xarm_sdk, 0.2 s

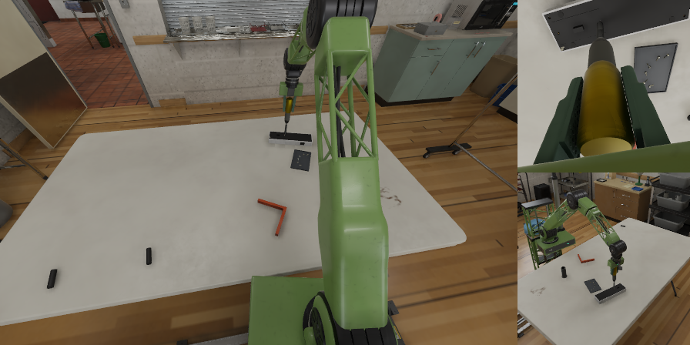R 955 73 199, -14 2 -99, -8 -100 -1, 34. Base. Head 2 48. Camera 19 197 747, 67 2 -74, 3 -100 0
arm.set_servo_cartesian([954.8, 73.3, 198.6, -179.5, 8.1, -4.6])
arm.set_gripper_position(282)
base.move(0.0, 0.0, 0.0)
head.move(1.9, 47.9)

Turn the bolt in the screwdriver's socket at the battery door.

arm.set_servo_cartesian([954.8, 73.2, 199.7, -179.6, 8.1, -4.6])
arm.set_gripper_position(0)
